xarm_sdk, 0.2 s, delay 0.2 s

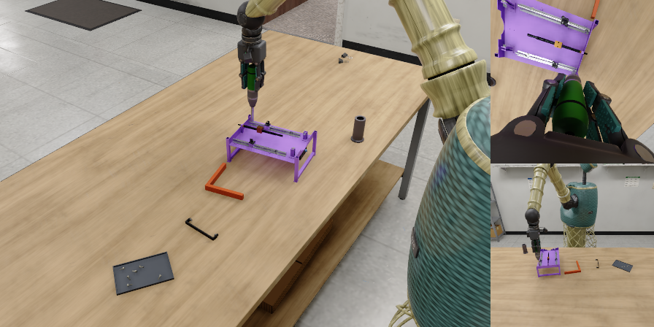R 618 -710 241, 0 -3 -100, 95 -32 1, 35. Base. Camera 414 646 946, 14 -78 -61, -99 -15 -3
arm.set_servo_cartesian([618.4, -710.5, 240.7, 179.2, 1.7, 71.1])
arm.set_gripper_position(264)
base.move(0.0, 0.0, 0.0)

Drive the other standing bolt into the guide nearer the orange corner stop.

arm.set_servo_cartesian([622.4, -709.2, 237.6, 178.9, 0.7, 71.2])
arm.set_gripper_position(2)
base.move(0.0, 0.0, -0.1)
